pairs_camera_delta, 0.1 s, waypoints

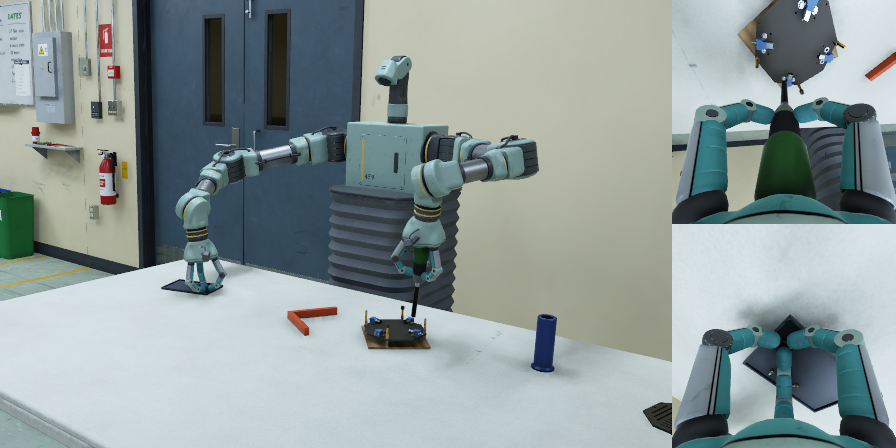R -367 190 1841, 13 98 16, -98 10 15, 10, tips 0 -13 133, 11 6 132, -11 7 133. L 192 119 1503, -6 91 42, -100 -5 -3, 23, tips 0 20 131, 15 -11 132, -19 -8 132. Base. Camera 538, 3 -98 -18

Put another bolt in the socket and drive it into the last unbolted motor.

R: position x=+0 y=+2 z=+1 rotation rx=+0.3 ry=-0.1 rz=-0.2 grip=-9 thumb thumb_x=+0 thumb_y=+5 thumb_z=+0 index index_x=-4 index_y=-3 index_z=+1 middle middle_x=+4 middle_y=-3 middle_z=+0 | L: position x=-1 y=-7 z=-1 rotation rx=+0.1 ry=-0.1 rz=+0.1 grip=-15 thumb thumb_x=+0 thumb_y=-15 thumb_z=-10 index index_x=-21 index_y=+14 index_z=-19 middle middle_x=+23 middle_y=+11 middle_z=-18 | base forward=+1 left=+0 turn_left=+0.0
